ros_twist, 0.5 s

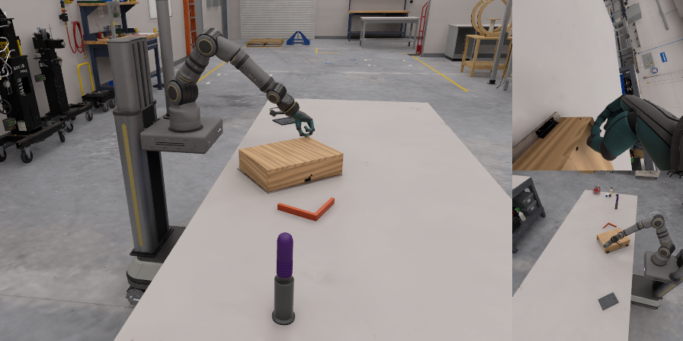R 586 -47 89, 27 -33 -91, 78 63 0, 0, tips 15 34 90, 16 45 91, 6 36 60. Base. Camera 664 -1588 607, -17 90 -40, 98 18 -1

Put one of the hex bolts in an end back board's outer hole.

twist: {linear: {x: -0.001, y: 0.001, z: 0.004}, angular: {x: -0.35, y: -0.28, z: -0.02}}
gripper: {position: 0.000}
thumb: {thumb_x: 0.000, thumb_y: 0.000, thumb_z: 0.000}
index: {index_x: 0.000, index_y: 0.000, index_z: 0.000}
middle: {middle_x: 0.000, middle_y: 0.000, middle_z: 0.000}
cmd_vel: {linear: {x: 0.000, y: 0.000}, angular: {z: 0.000}}
